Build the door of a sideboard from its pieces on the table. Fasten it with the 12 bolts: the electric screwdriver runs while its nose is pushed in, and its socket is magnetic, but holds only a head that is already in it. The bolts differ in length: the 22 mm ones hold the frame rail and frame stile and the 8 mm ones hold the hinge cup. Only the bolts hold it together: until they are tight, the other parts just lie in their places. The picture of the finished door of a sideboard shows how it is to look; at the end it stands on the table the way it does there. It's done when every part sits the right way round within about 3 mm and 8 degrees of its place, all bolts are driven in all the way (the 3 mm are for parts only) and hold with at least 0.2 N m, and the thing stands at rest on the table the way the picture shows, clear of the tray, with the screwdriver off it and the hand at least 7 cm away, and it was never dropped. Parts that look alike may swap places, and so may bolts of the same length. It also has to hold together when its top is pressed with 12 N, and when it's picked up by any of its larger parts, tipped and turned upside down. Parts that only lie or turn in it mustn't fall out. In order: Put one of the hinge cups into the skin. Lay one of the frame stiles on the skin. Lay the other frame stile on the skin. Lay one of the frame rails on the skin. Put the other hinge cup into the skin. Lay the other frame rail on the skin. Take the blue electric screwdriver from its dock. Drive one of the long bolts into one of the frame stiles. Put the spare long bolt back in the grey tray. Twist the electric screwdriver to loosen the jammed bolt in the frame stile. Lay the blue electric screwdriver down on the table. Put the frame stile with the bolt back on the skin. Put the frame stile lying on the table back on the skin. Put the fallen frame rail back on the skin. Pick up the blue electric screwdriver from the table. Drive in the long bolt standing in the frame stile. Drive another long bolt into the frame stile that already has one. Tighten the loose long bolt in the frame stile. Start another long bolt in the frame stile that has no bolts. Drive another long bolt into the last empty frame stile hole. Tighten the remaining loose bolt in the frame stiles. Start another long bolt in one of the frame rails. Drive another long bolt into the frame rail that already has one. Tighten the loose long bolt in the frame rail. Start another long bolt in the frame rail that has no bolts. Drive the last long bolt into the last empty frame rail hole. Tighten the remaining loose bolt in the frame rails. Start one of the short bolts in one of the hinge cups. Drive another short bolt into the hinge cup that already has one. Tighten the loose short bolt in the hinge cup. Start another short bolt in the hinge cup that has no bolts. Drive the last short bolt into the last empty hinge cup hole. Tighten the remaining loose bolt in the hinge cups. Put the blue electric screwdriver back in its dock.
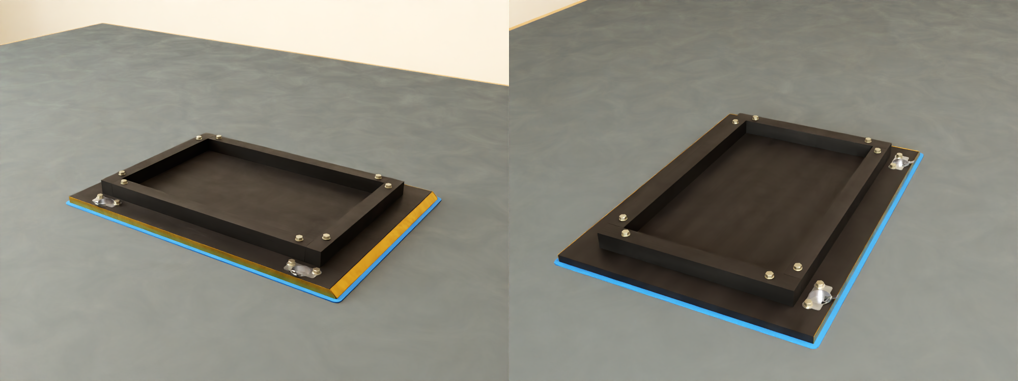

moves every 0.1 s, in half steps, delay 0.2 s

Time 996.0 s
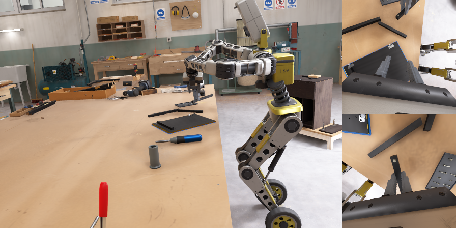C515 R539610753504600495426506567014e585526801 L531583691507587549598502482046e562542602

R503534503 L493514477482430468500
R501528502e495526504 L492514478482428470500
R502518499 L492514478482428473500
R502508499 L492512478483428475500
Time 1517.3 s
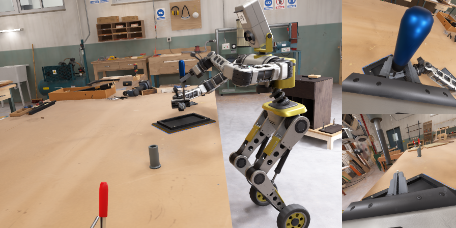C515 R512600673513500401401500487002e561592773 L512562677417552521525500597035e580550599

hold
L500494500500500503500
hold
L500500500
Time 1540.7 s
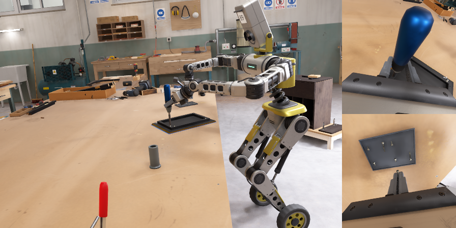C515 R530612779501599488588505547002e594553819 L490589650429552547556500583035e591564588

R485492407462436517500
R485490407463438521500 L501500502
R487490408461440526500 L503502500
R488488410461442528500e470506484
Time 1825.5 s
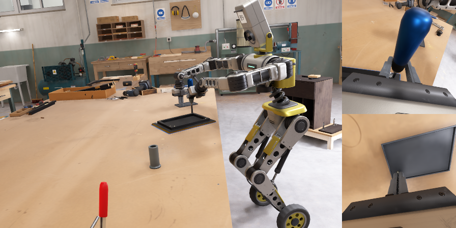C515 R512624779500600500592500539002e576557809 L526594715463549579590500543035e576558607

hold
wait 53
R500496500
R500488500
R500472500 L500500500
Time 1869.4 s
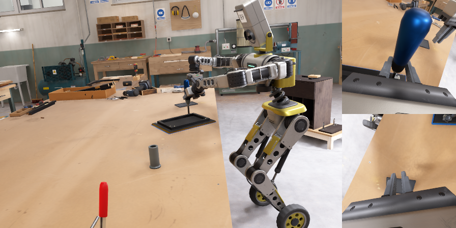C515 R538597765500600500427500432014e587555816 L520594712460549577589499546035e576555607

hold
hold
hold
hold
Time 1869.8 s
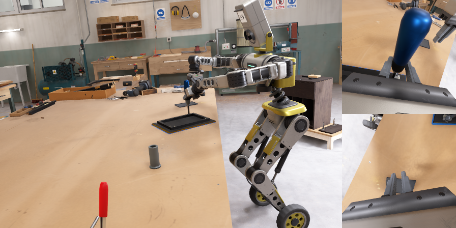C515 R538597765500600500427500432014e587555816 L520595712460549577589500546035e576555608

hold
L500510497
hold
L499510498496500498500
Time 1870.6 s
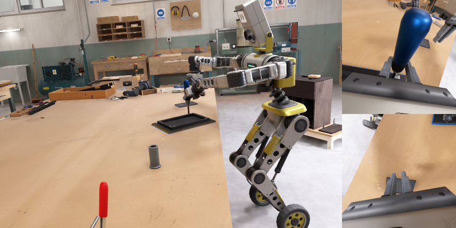C515 R538597765500600500427500432014e587555816 L520595712460550577589500546035e576555608

L500512497
hold
hold
hold
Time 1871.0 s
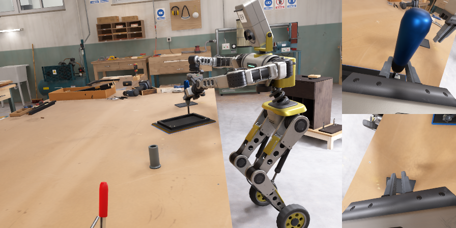C515 R538597765500600500427500432014e587555816 L520595712460550577589500546035e576555608

hold
hold
hold
hold
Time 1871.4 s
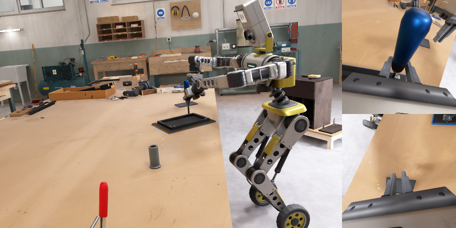C515 R538597765500600500427500432014e587555816 L520595712460550577589500546035e576555608

hold
L500512497
L500512497496500498500
hold
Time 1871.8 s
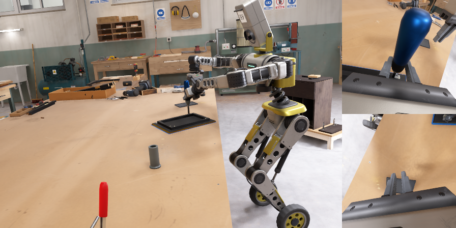C515 R538597765500600500427500432014e587555816 L520595712460550577589500546035e576555608

hold
L500512497
hold
hold
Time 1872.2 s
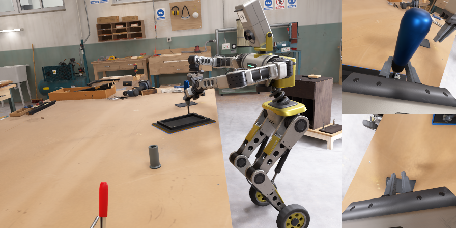C515 R538597765500600500427500432014e587555816 L520595712460550577589500546035e576555608

hold
hold
hold
hold
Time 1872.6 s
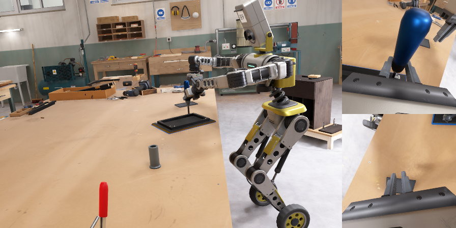C515 R538597765500600500427500432014e587555816 L520595712460550577589500546035e576555608

hold
hold
hold
hold
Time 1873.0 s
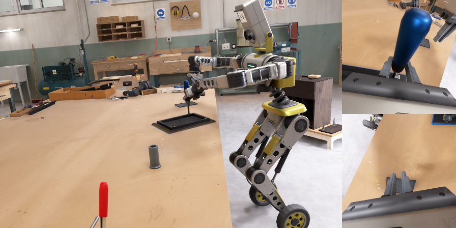C515 R538597765500600500427500432014e587555816 L520595712460550577589500546035e576555608

hold
hold
hold
hold
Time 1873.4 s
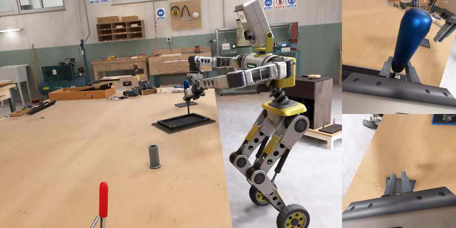C515 R538597765500600500427500432014e587555816 L520595712460550577589500546035e576555608

hold
hold
hold
hold
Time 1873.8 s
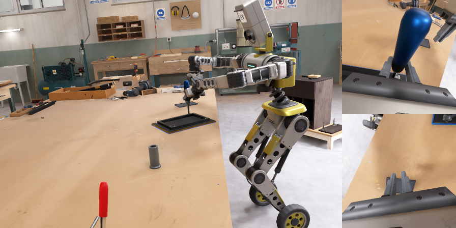C515 R538597765500600500427500432014e587555816 L520595712460550577589500546035e576555608

hold
hold
hold
hold
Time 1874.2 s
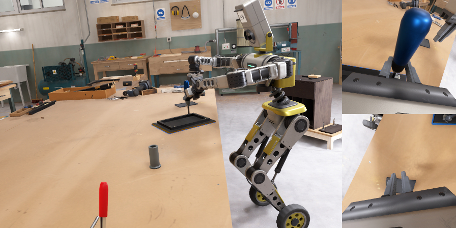C515 R538597765500600500427500432014e587555816 L520595712460550577589500546035e576555608

hold
hold
hold
L500508497
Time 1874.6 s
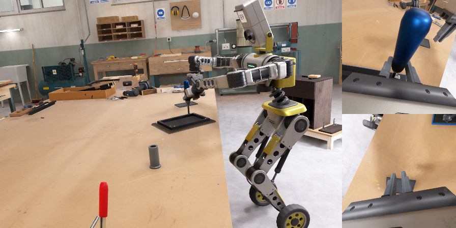C515 R538597765500600500427500432014e587555816 L520595712460550577589500546035e576555608

L500502497
L500496497
L500490497
L500488497
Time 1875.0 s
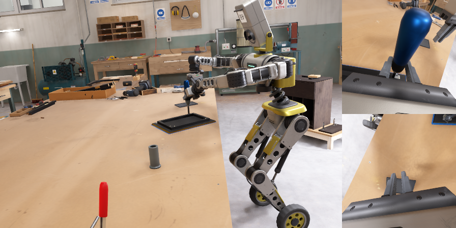C515 R538597765500600500427500432014e587555816 L520595712460550577589500546035e576555608

L500486497496500498500
L500484497
hold
hold
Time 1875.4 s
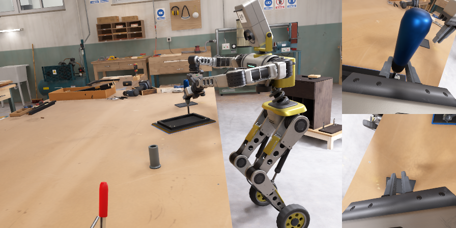C515 R538597765500600500427500432014e587555816 L519594712461552576589499546035e576554608

hold
hold
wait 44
L502492499
L503486500
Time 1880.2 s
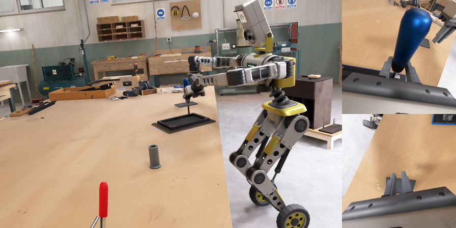C515 R538597765500600500427500432014e587555816 L520593712461552576589500546035e575553608

L505476503
L511468506503502500500
L518472508504504502500
L523484509504506502500
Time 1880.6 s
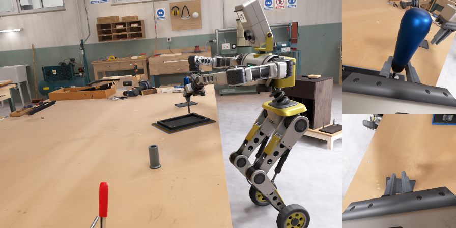C515 R538597765500600500427500432014e587555816 L520589713461552576589500546035e576551608

L522498510
L516510510501504502500
L511516506
L503514500
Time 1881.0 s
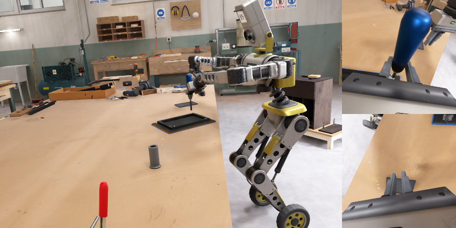C515 R538597765500600500427500432014e587555816 L525587714463550578590499543035e576551607

hold
L499500498
hold
hold
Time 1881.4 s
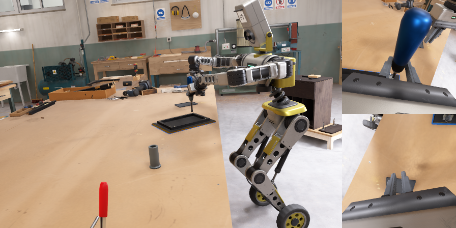C515 R538597765500600500427500432014e587555816 L525590715463550579591500542035e576552607

L500498500
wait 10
L500500500
L501504502
L501510502
L501510502
L500508500
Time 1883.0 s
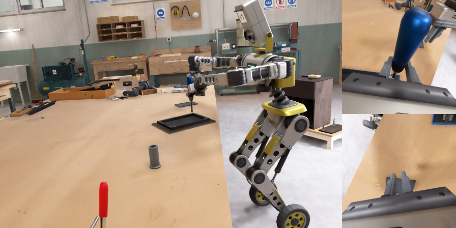C515 R538597765500600500427500432014e587555816 L525591715463550579591500542035e576553607

L500504500
hold
hold
hold
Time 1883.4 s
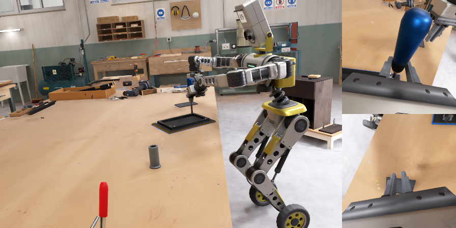C515 R538597765500600500427500432014e587555816 L525593715463550579591500542035e576554608

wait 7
L502500499
L500502497
hold
L499502498
L500502500
L502502499
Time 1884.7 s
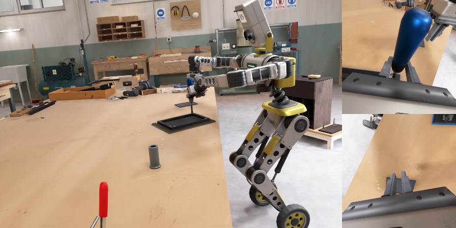C515 R538597765500600500427500432014e587555816 L525593715463550579591500542035e576554607

L500502500
L499504498
L500504500
L502506499
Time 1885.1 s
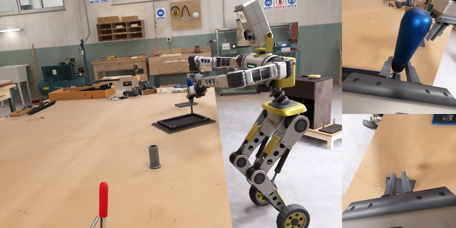C515 R538597765500600500427500432014e587555816 L525594715463550579591500542035e576555607

L502508499
L500508500
L500510500
L500512500
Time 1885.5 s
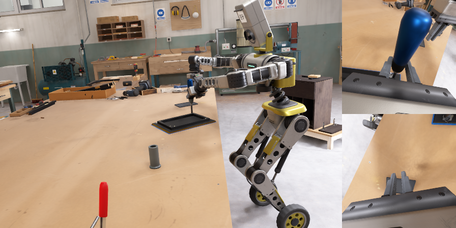C515 R538597765500600500427500432014e587555816 L525594715463549579591500542035e576555607

L500512500497500500500
L500512500
L499512498
L499510498497500497500
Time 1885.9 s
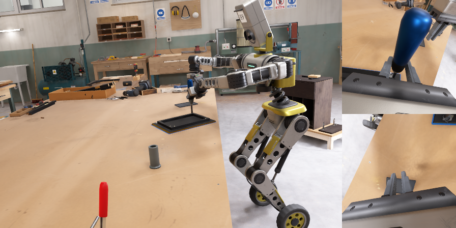C515 R538597765500600500427500432014e587555816 L525595715463549579591500542035e576556607

L499510498
hold
hold
hold
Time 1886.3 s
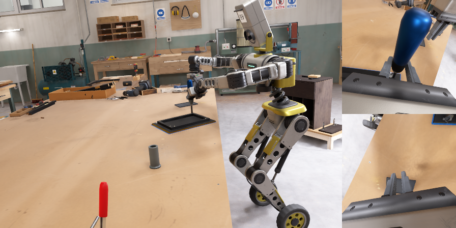C515 R538597765500600500427500432014e587555816 L525595715464550579591499542035e576556608

L500510497
hold
L502512499
L502512499496500498500
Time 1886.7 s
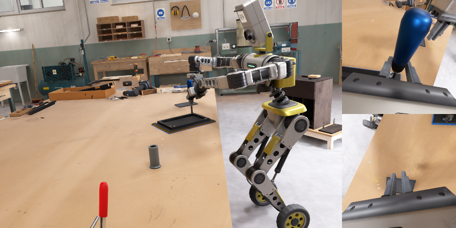C515 R538597765500600500427500432014e587555816 L525595715463550579591499542035e576556608

hold
hold
L500512497
L500512497496500498500
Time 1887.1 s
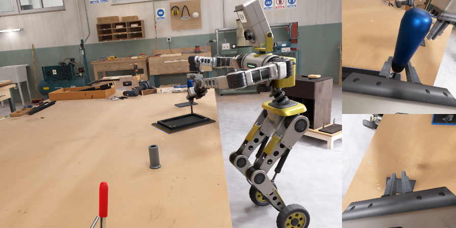C515 R538597765500600500427500432014e587555816 L525595715464550579591500542035e576556608

hold
hold
hold
hold
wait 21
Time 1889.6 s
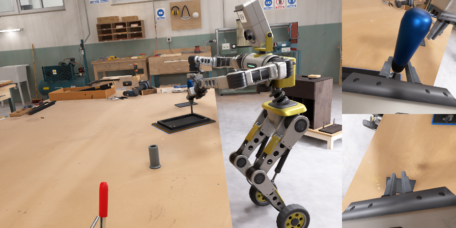C515 R538597765500600500427500432014e587555816 L525595715464550579591500542035e576556608

hold
hold
hold
L500510497
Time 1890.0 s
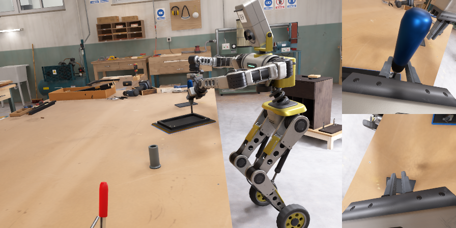C515 R538597765500600500427500432014e587555816 L525595715464550579591500542035e576556608

L500506497
L502498499
L502490499
L502488499
L500484497
L500484497e498478501
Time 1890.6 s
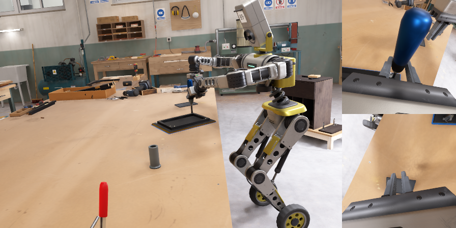C515 R538597765500600500427500432014e587555816 L525595715464550578591500542035e576555608

hold
L501498502500500500500
hold
hold
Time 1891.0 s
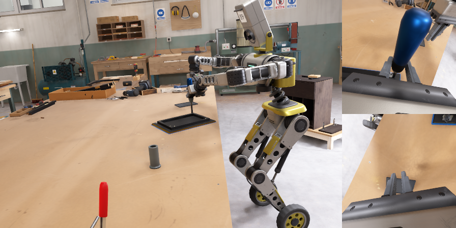C515 R538597765500600500427500432014e587555816 L525592715464552578591500542035e575552608

hold
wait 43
L500492500
L500468500
L502446499
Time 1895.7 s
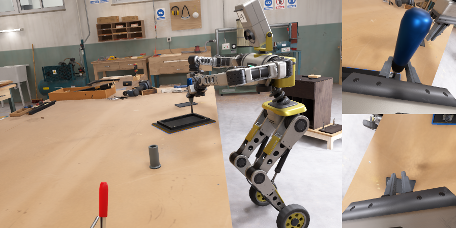C515 R538597765500600500427500432014e587555816 L525593715464552578591500542035e575552608

L502456499
L499482498
hold
hold
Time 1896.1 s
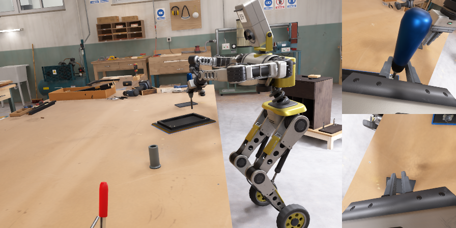C515 R538597765500600500427500432014e587555816 L525585715464552578591500542035e576548608

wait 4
R501500502 L501498502 B500500496
R506500510500502500500 L504498510500502500500 B500500483
R518500527500508500500 L508498530500508500500 B500500465
R531500542500512500500 L512498550500512500500 B500500449
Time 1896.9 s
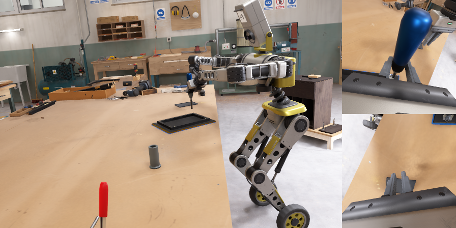C515 R538597765500600500427500432014e588555816 L525585715464552578591500542035e575548608

R538500547500514500500 L514498556500514500500 B500500439
R534500536500512500500 L515496545501512502500 B500500435
R524500522 L512496526 B500500436
R509500508500502500500 B500500443
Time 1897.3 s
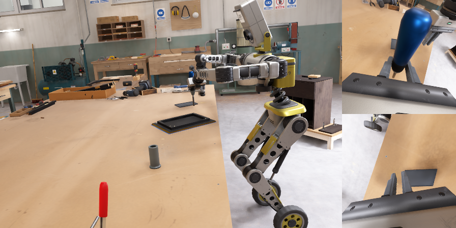C515 R555597785500600500414500449014e614551825 L532585740482552583598499522035e562550625

R492500494500498500500 L495498491500498500500 B500500455
R475500480500494500500 L484498472500494500500 B500500472
R458498470502488499500 L474498454500488500500
R451498465502486499500 L471498448502486499500
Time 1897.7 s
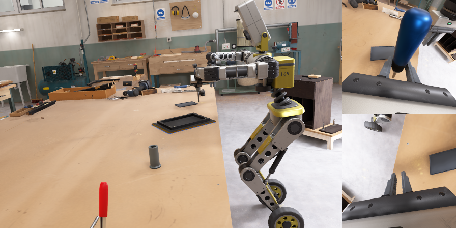C515 R573597800500600500406500466014e640549828 L542585760497552585600500504035e551551642

R460500469500488500500 L476498457502490499500
R476500481 L488498476500494500500
L495498491
hold
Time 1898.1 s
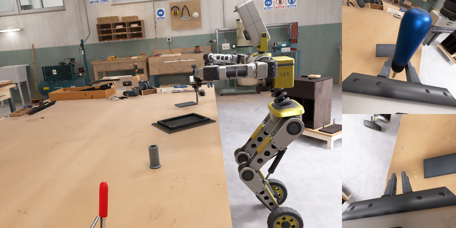C515 R566597796501600500408501460014e630555828 L538585753492552585600499509035e551549635

R500500500
R499500498500498500500 L500498497
hold
hold
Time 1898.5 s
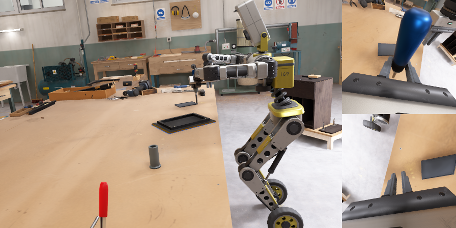C515 R565597795500600500409500459014e628555828 L537585752491552585599500511035e551549634

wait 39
L499498496
L497498484499496498500
L490496467497492497500
L481494442493486495500
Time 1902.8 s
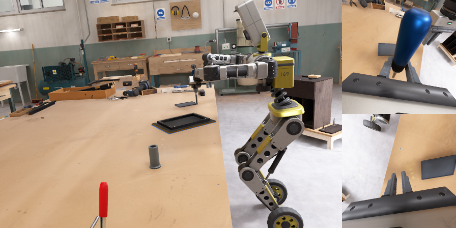C515 R565597795500600500409500459014e628555828 L537585751491552585599500511035e551549634

L475496419490480495500
L470494404489476494500
L469494397489474494500e527476427
L468492396489474494500
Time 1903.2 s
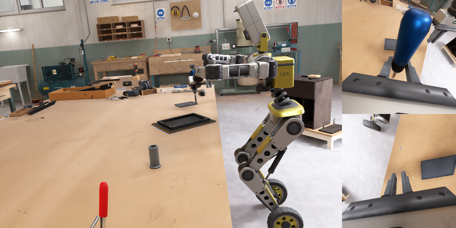C515 R565597795500600500409500459014e628555828 L533584740484556581598497521035e553546624

L466492394489474494500
L464494394489472494500
L464494394490472495500e541484438
L465494395490472495500
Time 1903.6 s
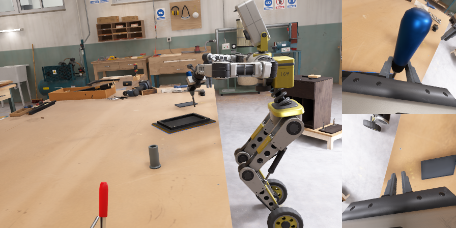C515 R565597795500600500409500459014e628555828 L527583718473563572592495539035e559543609

L468492396492472494500
L468490393492470497500
L469488391493470498500
L471490393493470498500e547496454
